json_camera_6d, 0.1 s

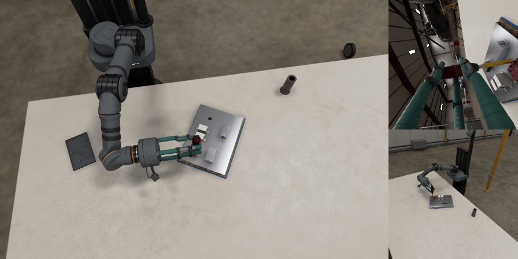R 9 57 872, 99 -14 5, 8 80 60, 45. Base. Camera 1002, -2 -40 -92
{"arm": {"position": [0.009, 0.057, 0.872], "rotation": [0.119, 0.587, -0.801, 0.084, 0.798, 0.597], "gripper": 0.045}, "base": [0.000, 0.000, 0.000]}

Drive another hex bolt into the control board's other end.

{"arm": {"position": [0.009, 0.057, 0.873], "rotation": [0.118, 0.588, -0.800, 0.084, 0.797, 0.598], "gripper": 0.030}, "base": [0.000, 0.000, 0.000]}
